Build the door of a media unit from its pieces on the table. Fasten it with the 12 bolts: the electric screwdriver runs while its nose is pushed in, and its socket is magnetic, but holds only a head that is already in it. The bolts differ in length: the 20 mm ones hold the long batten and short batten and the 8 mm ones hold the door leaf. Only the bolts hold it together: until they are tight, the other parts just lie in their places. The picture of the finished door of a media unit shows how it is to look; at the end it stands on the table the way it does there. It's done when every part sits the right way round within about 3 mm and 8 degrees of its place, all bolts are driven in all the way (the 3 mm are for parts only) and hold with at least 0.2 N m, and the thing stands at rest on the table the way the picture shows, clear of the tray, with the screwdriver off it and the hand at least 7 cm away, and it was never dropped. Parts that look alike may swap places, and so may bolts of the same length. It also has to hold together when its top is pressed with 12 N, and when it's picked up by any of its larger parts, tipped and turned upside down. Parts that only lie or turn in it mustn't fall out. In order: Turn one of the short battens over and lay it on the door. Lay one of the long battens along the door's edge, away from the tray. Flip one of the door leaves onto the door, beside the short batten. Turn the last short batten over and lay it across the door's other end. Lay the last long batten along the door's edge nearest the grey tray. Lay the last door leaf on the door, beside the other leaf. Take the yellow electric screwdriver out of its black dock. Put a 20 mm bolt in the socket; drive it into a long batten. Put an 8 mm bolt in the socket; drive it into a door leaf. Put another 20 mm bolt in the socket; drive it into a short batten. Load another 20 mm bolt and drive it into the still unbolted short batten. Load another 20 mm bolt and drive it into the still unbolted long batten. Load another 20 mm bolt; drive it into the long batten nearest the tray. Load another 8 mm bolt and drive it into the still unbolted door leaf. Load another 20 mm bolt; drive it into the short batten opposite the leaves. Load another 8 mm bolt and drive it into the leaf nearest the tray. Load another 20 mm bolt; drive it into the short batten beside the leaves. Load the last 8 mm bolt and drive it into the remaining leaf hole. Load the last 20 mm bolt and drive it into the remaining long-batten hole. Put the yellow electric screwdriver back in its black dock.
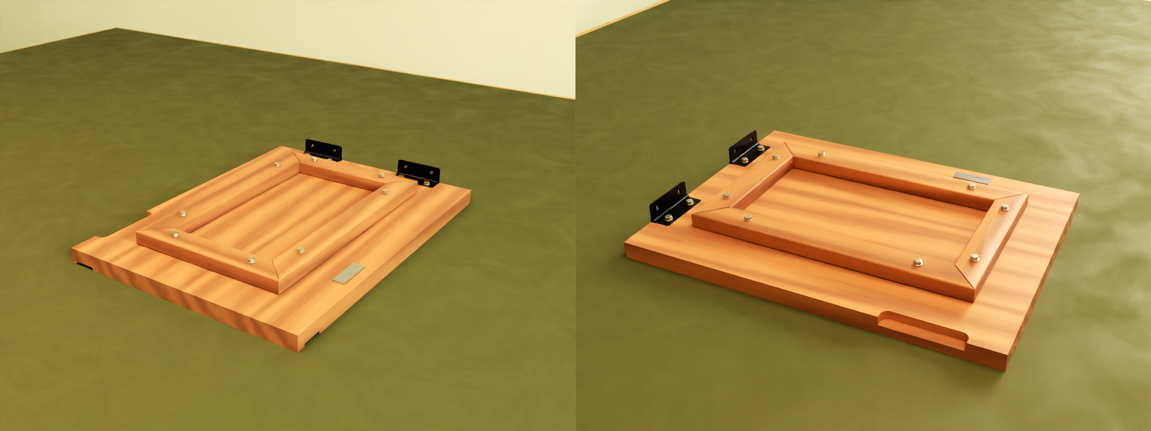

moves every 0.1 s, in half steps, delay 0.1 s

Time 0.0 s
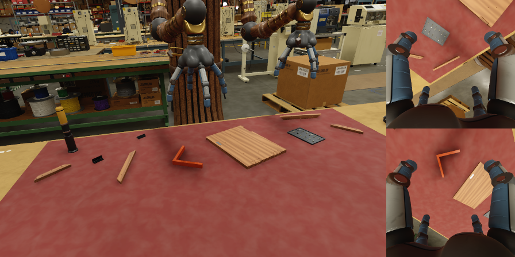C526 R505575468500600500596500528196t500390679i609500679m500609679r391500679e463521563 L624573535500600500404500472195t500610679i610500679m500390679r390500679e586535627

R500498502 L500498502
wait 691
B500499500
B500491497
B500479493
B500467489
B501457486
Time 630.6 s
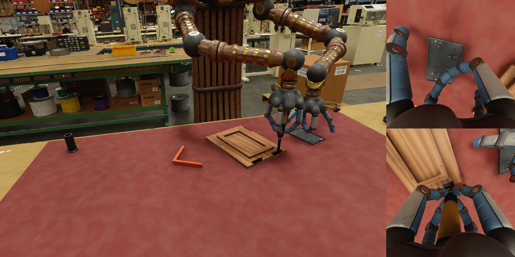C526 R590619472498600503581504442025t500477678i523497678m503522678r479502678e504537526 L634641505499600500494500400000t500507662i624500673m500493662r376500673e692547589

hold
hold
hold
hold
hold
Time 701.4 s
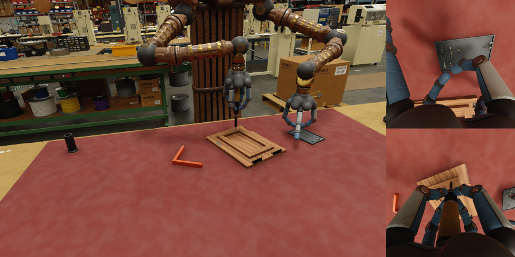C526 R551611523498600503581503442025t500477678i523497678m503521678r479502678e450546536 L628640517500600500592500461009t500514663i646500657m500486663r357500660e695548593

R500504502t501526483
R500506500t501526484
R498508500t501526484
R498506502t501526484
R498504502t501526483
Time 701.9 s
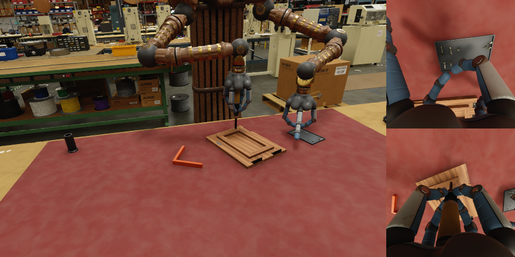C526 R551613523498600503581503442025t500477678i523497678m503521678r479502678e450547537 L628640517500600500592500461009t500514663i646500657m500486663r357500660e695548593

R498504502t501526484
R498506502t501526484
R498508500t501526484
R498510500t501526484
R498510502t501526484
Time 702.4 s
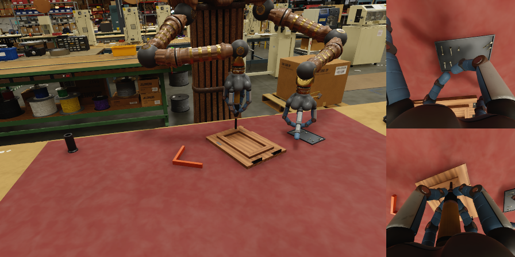C526 R551615523499600503581503442025t500477678i523497678m503521678r480502678e450548537 L628640517500600500592500461009t500514663i646500657m500486663r357500660e695548593

Rt501526484
R498510502t501526484
Rt501526484
R498510502t501526484
R498512504t501526484
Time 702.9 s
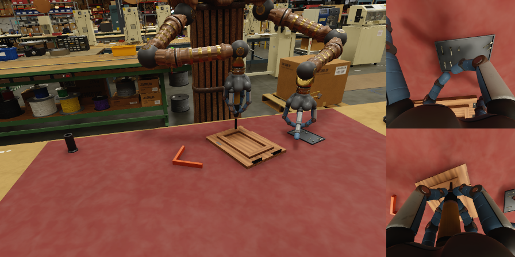C526 R551615523499600503581503442025t500477678i523497678m503521678r480502678e450548537 L628640517500600500592500461009t500514663i646500657m500486663r357500660e695548593

Rt501526484
R498514502t501526484
Rt501526484
R498514502t500527483i463503475m497464475r538498473
R498516502
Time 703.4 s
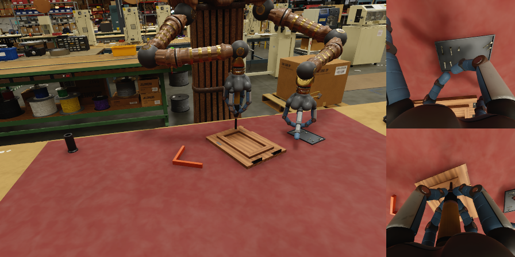C526 R552615523499600503581503442025t500477678i523497678m503521678r480502678e450548537 L628640517500600500592500461009t500514663i646500657m500486663r357500660e695548593

hold
R498518502
hold
R498520504e502504502
hold
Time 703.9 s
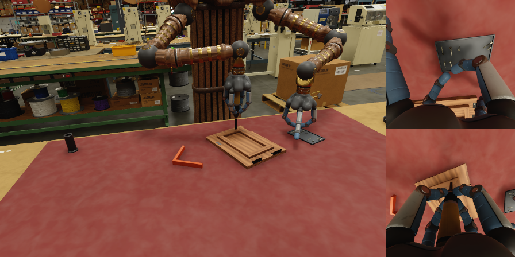C526 R552615523498600503581503442024t500478678i524497678m503521678r480502678e450549537 L628640517500600500592500461009t500514663i646500657m500486663r357500660e695548593

R498522504
hold
hold
R498520502
hold
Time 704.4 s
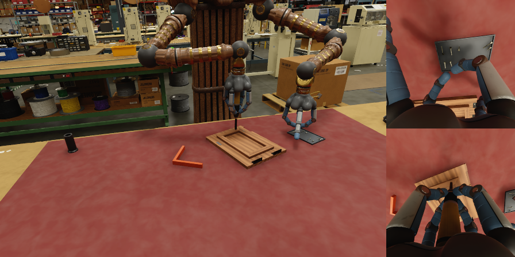C526 R552615523498600503581503442024t500478678i524497678m503521678r480502678e450548537 L628640517500600500592500461009t500514663i646500657m500486663r357500660e695548593

hold
hold
hold
hold
hold
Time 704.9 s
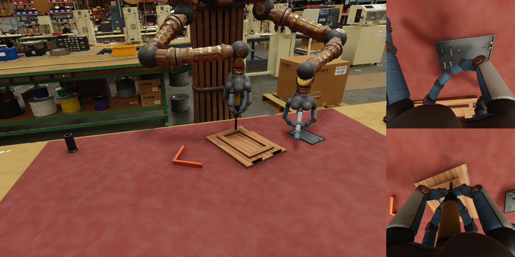C526 R552616523498600503581503442024t500478678i524497678m503521678r480502678e450548537 L628640517500600500592500461009t500514663i646500657m500486663r357500660e695548593

hold
hold
hold
hold
hold
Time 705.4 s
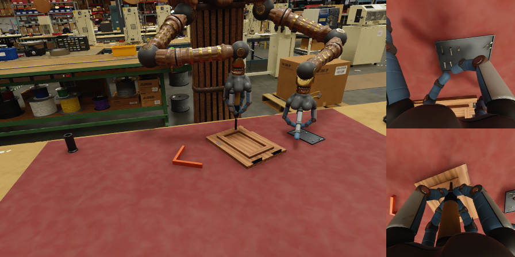C526 R552616523498600503581503442024t500478678i524497678m503521678r480502678e450548537 L628640517500600500592500461009t500514663i646500657m500486663r357500660e695548593

hold
hold
hold
hold
hold
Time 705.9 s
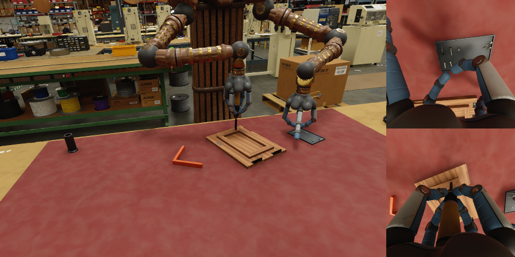C526 R552616523498600503581503442024t500478678i524497678m503521678r480502678e450548537 L628640517500600500592500461009t500514663i646500657m500486663r357500660e695548593

hold
hold
hold
hold
hold
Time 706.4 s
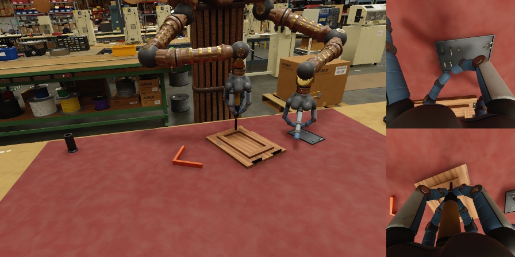C526 R552616523498600503581503442024t500478678i524497678m503521678r480502678e450548537 L628640517500600500592500461009t500514663i646500657m500486663r357500660e695548593

hold
hold
hold
hold
hold
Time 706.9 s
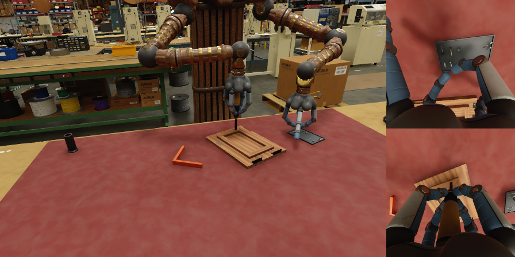C526 R552616523498600503581503442024t500478678i524497678m503521678r480502678e450548537 L628640517500600500592500461009t500514663i646500657m500486663r357500660e695548593

hold
hold
hold
hold
hold
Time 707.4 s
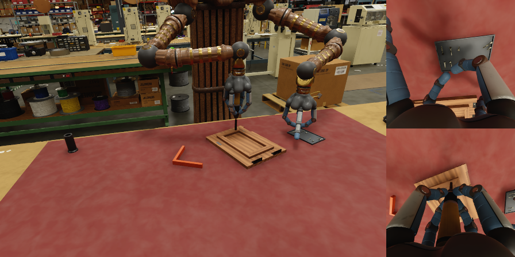C526 R552616523498600503581503442024t500478678i524497678m503521678r480502678e450548537 L628640517500600500592500461009t500514663i646500657m500486663r357500660e695548593

hold
hold
hold
Ri462506474m492464475r535494474
hold
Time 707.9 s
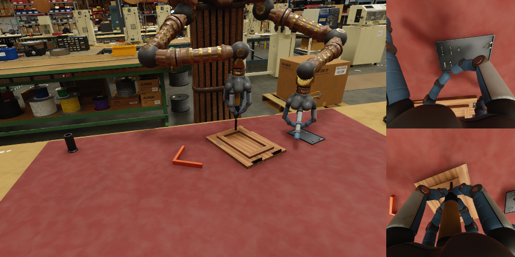C526 R552616523498600502582503442024t500478678i524496678m506521677r481504678e450548537 L628640517500600500592500461009t500514663i646500657m500486663r357500660e695548593

hold
hold
Ri462506474r536494474
Rm493464475 L498502500
L498508500
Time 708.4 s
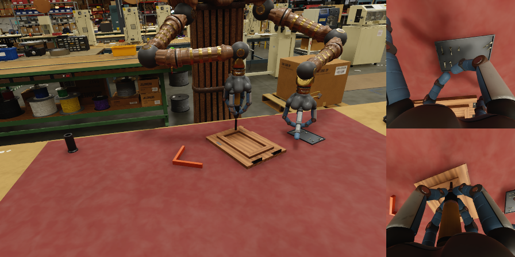C526 R552616523498600502581503442024t500478678i524496678m505521678r481504678e450548537 L628641517500600500592500461009t500514663i646500657m500486663r357500660e695548593

L498516502500502500500
L498526502
Ri462506474m493464475r536494474 L498530500e491510495
L498530500498502500500
L498524500
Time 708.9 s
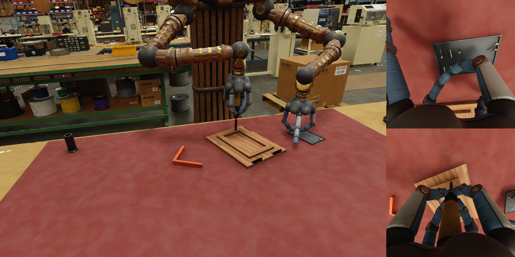C526 R552616523498600503581503442025t500478678i524496678m505521678r481503678e450548537 L628647517500600500591500459009t500514663i646500657m500486663r357500660e694551593

L498516500
Rm493464475r536493474 L498510500500500500500
Rt501527483i462507474 L498506500
Rt501527483
Rt501527483 Lm499500500
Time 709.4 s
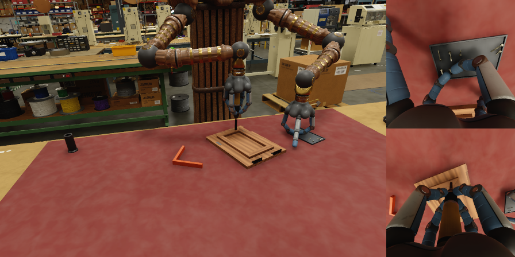C526 R552616523498600503581503442025t500478678i524497678m504521678r480503678e450548537 L627650517500600500591500459008t500514663i646500657m501486663r357500660e693552593

Rt501527483
Rt501527483
Rt501527483m493464475
Rt501527483
Rt501527483 Lt500498500m500502500r497500497
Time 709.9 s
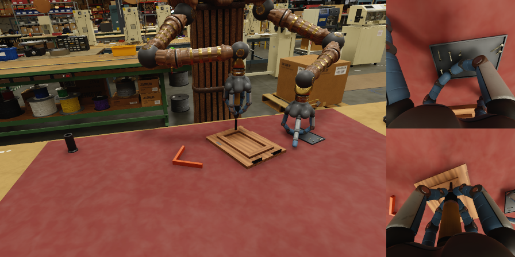C526 R552616523498600503581503442025t500478678i524497678m504522678r480503678e450548537 L627650517500600500591500459008t500514663i646500657m500486663r357500660e693552593

Rt501527483 Lt500495500m500505500
Rt501527483
Rt501527483 Lt500496500m500504500
Rt501527483 Lt500500501m500500501
Rt501527483 Lt500498499i498500502m500503498r497500497
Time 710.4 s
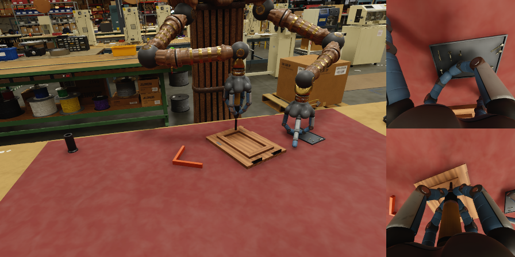C526 R552616523499600503581503442025t500478678i524497678m504522678r480503678e450548537 L627650517500600500591500459000t500509662i646500657m500491662r358500661e693552593

Rt501527483 Lt500498498i496500504m500505497r500499500
Rt501527483 Li494500505r502500502
Rt501527483 Lt500498499i492500506r503500502
Rt501527483 Li492500506m500504497r503500503
Rt501527483 L500496500t500497498i492500506m500505496r505500503
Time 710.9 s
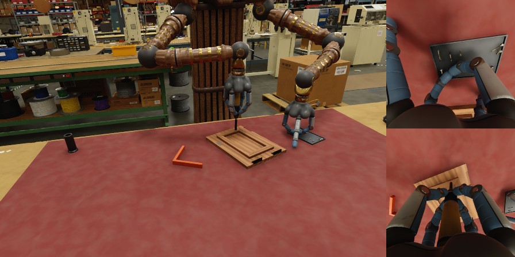C526 R552616523499600503581503442025t500478678i524497678m504522678r480503678e450548537 L627650517500600500591500459000t500508662i638500664m500492662r364500666e693552593

Rt501527483m493464474 L500490500i492500505m500504497r504500503
Rt501527483 L498482500i492500505r506500504
Rt501527483 L498472500t500498499i492500505r508500505
Rt501527483 L498464502i494500504r503500502
Rt501527483 L500464502i494500504m500503498r503500502
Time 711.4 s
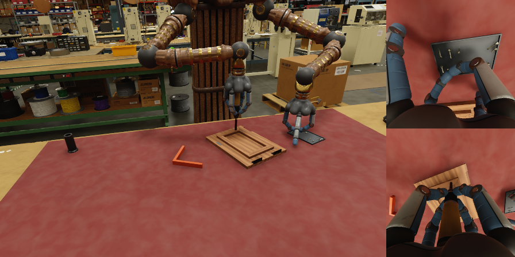C526 R552616523499600503581503442025t500478678i524497678m504522678r480503678e450548537 L627646516500600500591500459000t500508662i627500671m500493662r372500671e694551593

Rt501527483 L500472502i495500503r503500501
Rt501527483 L500482500i497500502r501500501
Rt501527483 Li499500500r501500500
Rt501527483 Lr501500500
Rt501527483r536493474 L498498502i501500499r498500499
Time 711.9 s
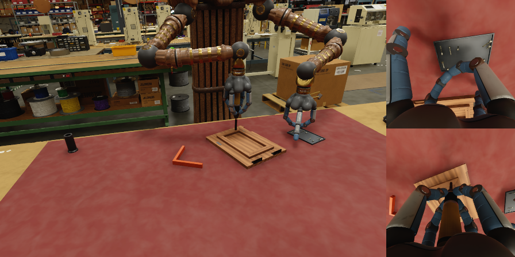C526 R552616523499600503581503442025t500478678i524497678m504522678r480503678e450548537 L628641516500600500591500459000t500508662i621500674m500492662r374500672e695548593

Rt501527483 L498498502r501500500
Rt501527483
Rt501527483 Li501500500r499500499
Rt501527483 Lr502500501
Rt501527483 Lr502500501
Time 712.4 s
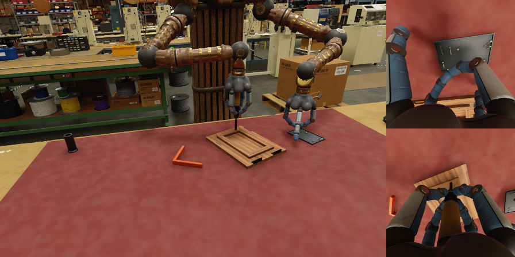C526 R552616523499600503581503442025t500478678i524497678m503521678r480502678e450548537 L628640517500600500591500459000t500507662i623500673m500492662r373500672e695548593

Rt501527483
Rt501527483
Rt501527483
Rt501527483
Rt501527483
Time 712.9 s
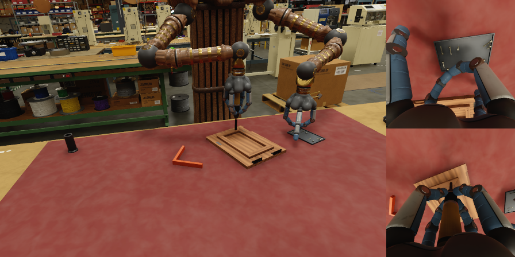C526 R552616523499600503581503442025t500478678i524497678m503522678r480502678e450548537 L627640517500600500591500459000t500507662i623500674m500492662r377500673e695548593

Rt501527483i462506473
Rt501527483
Rt501527483
Rt501527483 L498496500
Rt501527483 L498490500
